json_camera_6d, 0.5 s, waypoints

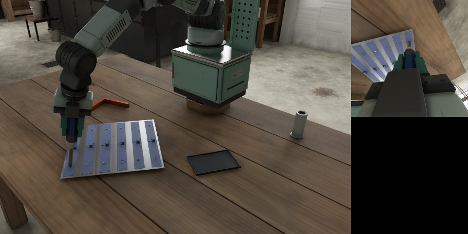R -292 39 877, -23 80 55, -96 -10 -26, 31. Camera 609, 0 -88 -48
{"arm": {"position": [-0.292, 0.039, 0.877], "rotation": [0.155, 0.587, -0.794, -0.961, -0.096, -0.258], "gripper": 0.031}}

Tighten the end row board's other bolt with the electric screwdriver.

{"arm": {"position": [-0.305, 0.033, 0.880], "rotation": [0.169, 0.535, -0.828, -0.975, -0.032, -0.220], "gripper": 0.000}}
